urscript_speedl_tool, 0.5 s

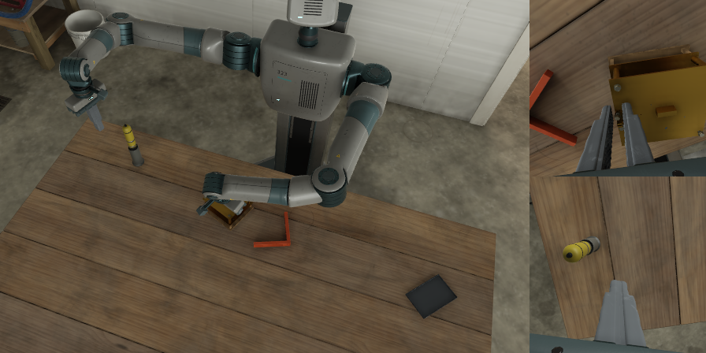R -549 1193 1023, 0 100 0, -59 0 -81, 0. L -67 1367 800, 21 94 25, -77 0 64, 14. Base. Camera 1468, 2 82 57, 100 -2 0

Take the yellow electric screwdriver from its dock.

speedl(in_tool([0.000, 0.000, 0.000, 0.00, 0.00, 0.00]), a=5) # right
rq_move(254) # right
speedl(in_tool([-0.013, 0.001, -0.037, 0.00, 0.00, 0.00]), a=5) # left
rq_move(227) # left
set_base([0.000, 0.000, 0.000])
